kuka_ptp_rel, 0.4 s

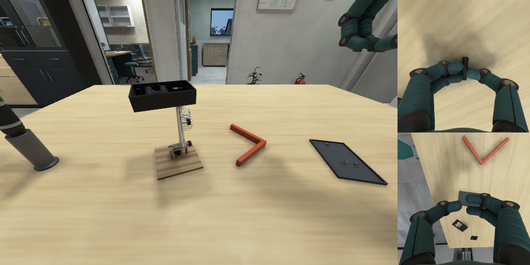R joints 73 68 -38 113 93 -110 60, 424 -254 257, -1 -2 -100, 100 -1 -1, 6, tips 0 -12 129, 12 11 131, -12 11 131. L joints 55 79 -67 59 100 -65 -139, 446 601 7, 0 0 -100, 63 78 0, 4, tips 0 12 129, 12 -9 131, -12 -9 131. Torso joints 466. Base. Head 0 35. Camera 195 0 272, 82 0 -58, 0 -100 0

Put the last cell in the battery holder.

R: GRIP(6.1)
L: PTP_REL {A1 0.30, A2 1.08, A3 0.35, A4 1.18, A5 0.00, A6 -0.77, A7 0.41}
L: GRIP(0.0)
